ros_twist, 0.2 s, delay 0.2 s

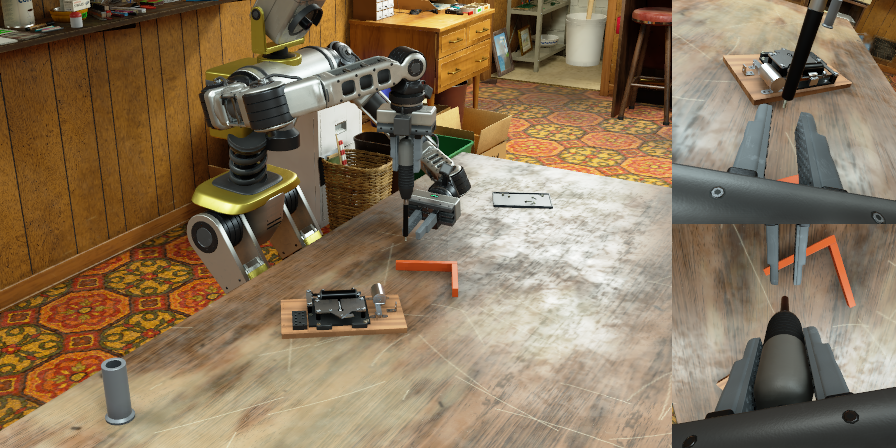R 451 -142 253, -1 3 -100, 97 26 0, 32. L 451 -108 95, 1 -97 -23, -100 -1 2, 21. Base. Camera 1278 -1694 853, -50 78 -38, 84 53 -2

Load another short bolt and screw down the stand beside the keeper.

right_twist: {linear: {x: 0.028, y: -0.141, z: -0.010}, angular: {x: 0.00, y: 0.01, z: -0.83}}
right_gripper: {position: 0.000}
left_twist: {linear: {x: 0.024, y: 0.183, z: -0.006}, angular: {x: 0.40, y: 1.32, z: 0.50}}
left_gripper: {position: 0.033}
cmd_vel: {linear: {x: 0.000, y: 0.000}, angular: {z: 0.00}}
